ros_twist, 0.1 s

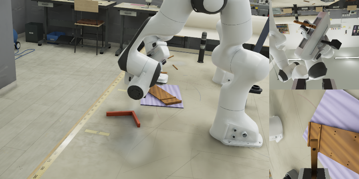R 426 31 141, -40 58 -71, 54 -48 -69, 6. L 453 210 187, 0 -100 0, 100 0 4, 22. Camera 202 1715 701, 19 -91 -37, -97 -23 7

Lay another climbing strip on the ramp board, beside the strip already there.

right_twist: {linear: {x: -0.037, y: 0.032, z: -0.089}, angular: {x: -1.25, y: -0.39, z: 0.07}}
right_gripper: {position: 0.000}
left_twist: {linear: {x: 0.005, y: 0.163, z: 0.012}, angular: {x: 0.06, y: -1.31, z: 0.03}}
left_gripper: {position: 0.025}
